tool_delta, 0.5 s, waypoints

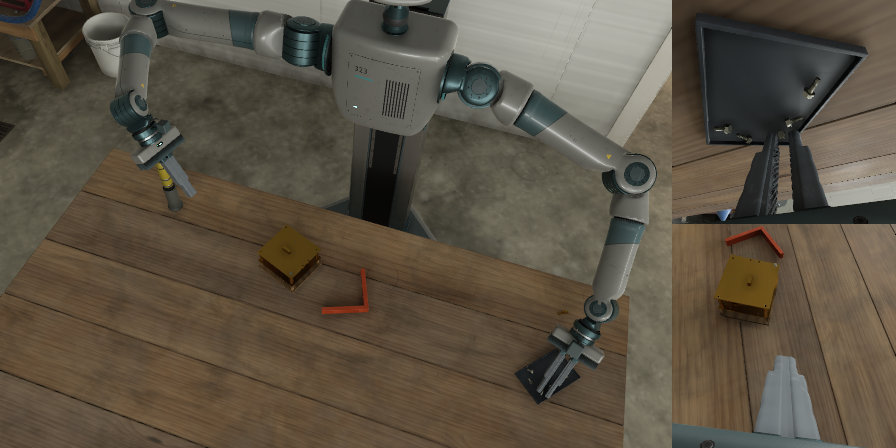R -361 1201 924, 47 81 -35, -59 -1 -81, 0. L 580 1447 478, -45 68 -58, 79 0 -61, 12. Base. Camera 1468, 2 82 57, 100 -2 0

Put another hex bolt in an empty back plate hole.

R500500500500500500501 L501501502499500499488 B500500500
